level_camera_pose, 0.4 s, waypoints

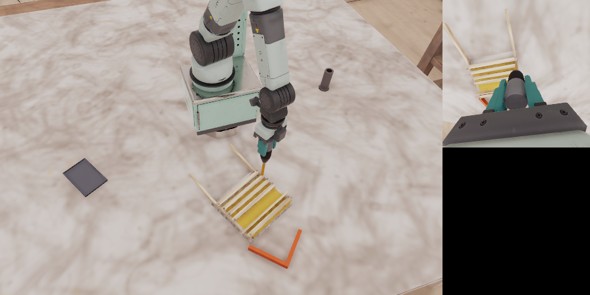R 147 815 649, -1 100 1, 73 0 68, 36. Camera 1010, 0 78 62, 100 0 0
R537704412499600501573500568036

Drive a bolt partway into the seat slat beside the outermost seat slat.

R537705412499600501573500568000
